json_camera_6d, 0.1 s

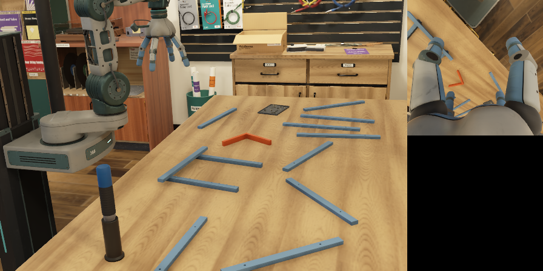R -150 -269 1786, 5 95 32, 31 -32 89, 160, tips 0 -93 158, 93 0 158, 0 93 158, -93 0 158. Base. Camera 1400, -5 -94 -32
{"arm": {"position": [-0.150, -0.269, 1.786], "rotation": [-0.949, -0.059, 0.311, 0.312, -0.321, 0.894], "gripper": 0.160, "thumb": [0.000, -0.093, 0.158], "index": [0.093, 0.000, 0.158], "middle": [0.000, 0.093, 0.158], "ring": [-0.093, 0.000, 0.158]}, "base": [0.000, 0.000, 0.000]}

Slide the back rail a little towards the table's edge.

{"arm": {"position": [-0.140, -0.265, 1.800], "rotation": [-0.938, -0.086, 0.336, 0.345, -0.321, 0.882], "gripper": 0.160, "thumb": [0.000, -0.093, 0.158], "index": [0.093, 0.000, 0.158], "middle": [0.000, 0.093, 0.158], "ring": [-0.093, 0.000, 0.158]}, "base": [0.000, 0.000, 0.000]}
